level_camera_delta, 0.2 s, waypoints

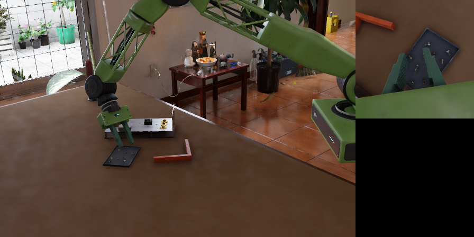R -209 680 1369, 39 76 -52, -80 0 -60, 34. Base. Camera 725, -2 39 92, 100 4 0

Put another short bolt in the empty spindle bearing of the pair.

R502503501491486492500
